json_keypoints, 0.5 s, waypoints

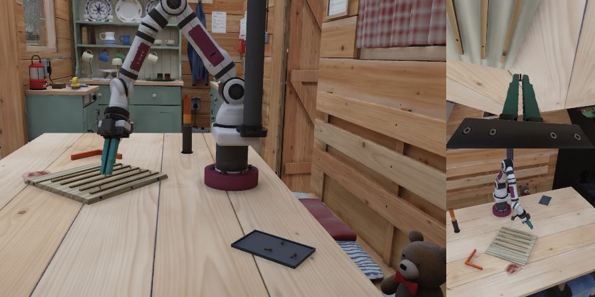R 360 135 844, 14 49 -86, -90 42 10, 6. Camera 188 1221 1149, -13 -97 -22, -99 12 2
{"arm": {"points": [344.0, 75.9, 946.9, 372.0, 129.4, 842.4, 348.4, 140.5, 845.0]}}

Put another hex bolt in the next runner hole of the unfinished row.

{"arm": {"points": [371.5, 0.3, 903.8, 417.0, 68.2, 815.3, 399.5, 78.2, 816.3]}}
